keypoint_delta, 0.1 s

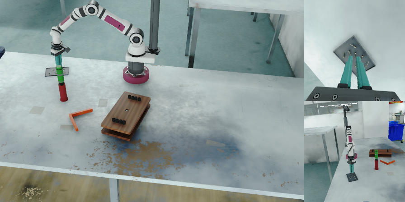R -552 1140 1793, -6 100 4, -54 0 -84, 11. Camera 1191, 2 62 79, 100 -4 0

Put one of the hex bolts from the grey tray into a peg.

R503516497500500499501500498
